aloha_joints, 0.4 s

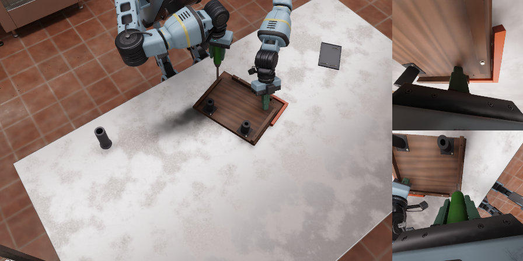R joints 122 32 -82 115 -88 94 -43, 445 -95 949, 6 5 -100, -81 -58 -8, 33. L joints 121 4 -118 62 -95 43 -127, 676 -7 792, 43 -19 -88, 26 96 -8, 0. Torso joints 369. Base. Camera 1117 -696 1961, -39 29 -88, 59 81 1
[2.110, 0.065, -2.065, 1.089, -1.663, 0.755, -2.215, 0.00, 2.126, 0.564, -1.439, 2.006, -1.544, 1.636, -0.746, 0.30, 0.369, 0.000, 0.000, 0.000]

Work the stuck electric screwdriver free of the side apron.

[2.052, 0.039, -2.067, 1.015, -1.644, 0.737, -2.265, 0.00, 2.122, 0.573, -1.434, 2.007, -1.542, 1.628, -0.762, 0.21, 0.368, 0.000, 0.000, 0.000]
